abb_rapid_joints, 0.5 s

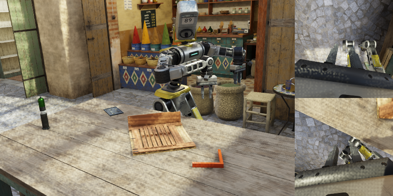R joints 77 61 -74 132 -92 97 118, 324 -211 154, 0 0 -100, -75 -67 0, 32. L joints 67 53 -64 129 84 -104 -121, 338 188 151, 1 0 -100, -22 -97 0, 32. Torso joints 365. Base. Camera 1127 -1636 677, -63 71 -30, 76 65 -6
T_ROB_R: MoveAbsJ [76.6,60.9,-74.3,132.2,-92.4,97.3,118.4], vmax, fine, tool0;
T_ROB_R: g_MoveTo 31.8;
T_ROB_L: MoveAbsJ [67.1,52.9,-64.1,129.1,83.8,-104.0,-120.6], vmax, fine, tool0;
T_ROB_L: g_MoveTo 31.8;
Set_torso [365.2];
Set_base [0.0,0.0,0.0];

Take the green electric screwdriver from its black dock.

T_ROB_R: MoveAbsJ [75.6,67.5,-73.4,135.8,-91.7,96.3,119.3], vmax, fine, tool0;
T_ROB_L: MoveAbsJ [68.4,46.9,-65.5,125.3,82.7,-105.0,-122.8], vmax, fine, tool0;
Set_base [0.5,0.0,-12.3];
